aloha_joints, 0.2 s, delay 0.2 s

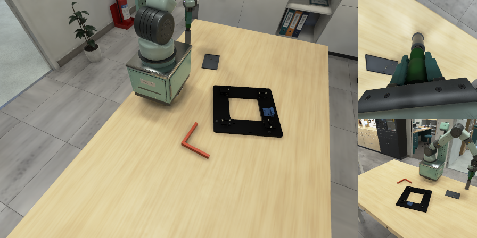R joints -82 42 21 102 -22 40 78, -63 457 181, 0 0 -100, -61 79 0, 33. Camera 394 -654 743, -26 55 -79, 91 42 -1
[-1.429, 0.727, 0.372, 1.788, -0.385, 0.699, 1.360, 0.36]

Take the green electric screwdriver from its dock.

[-1.332, 0.590, 0.498, 1.738, -0.347, 0.900, 1.324, 0.00]
